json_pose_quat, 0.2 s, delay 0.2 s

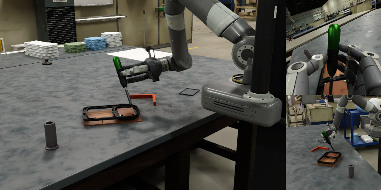R 604 136 184, 46 88 -15, 79 -48 -37, 24, tips 0 -26 175, 30 21 178, 0 22 178, -30 21 178. Base. Camera -533 1065 542, 70 -64 -30, -68 -73 -1
{"arm": {"position": [0.604, 0.136, 0.184], "rotation": [0.439, -0.711, -0.260, -0.484], "gripper": 0.024, "thumb": [0.000, -0.026, 0.175], "index": [0.030, 0.021, 0.178], "middle": [0.000, 0.022, 0.178], "ring": [-0.030, 0.021, 0.178]}, "base": [0.000, 0.000, 0.000]}

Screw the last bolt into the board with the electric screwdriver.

{"arm": {"position": [0.633, 0.090, 0.183], "rotation": [0.334, -0.780, -0.200, -0.490], "gripper": 0.009, "thumb": [0.000, -0.005, 0.167], "index": [0.030, 0.008, 0.173], "middle": [0.000, 0.009, 0.173], "ring": [-0.030, 0.008, 0.173]}}
